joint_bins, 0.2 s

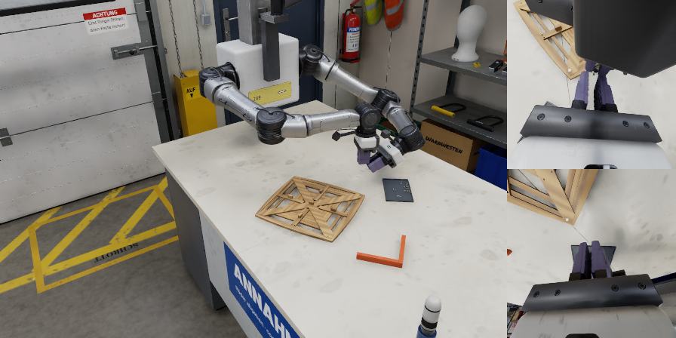R joints 80 -2 -84 69 -102 92 7, 548 105 134, 0 0 -100, -89 45 0, 6. L joints 56 36 -59 76 120 -77 -80, 560 136 104, -25 -83 -50, -96 29 0, 12. Torso joints 264. Base. Camera 1524 -851 896, -77 40 -51, 49 87 -6

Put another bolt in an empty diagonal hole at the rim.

129 131 129 132 129 130 130 0 128 128 129 125 128 126 125 32 128 128 128 128
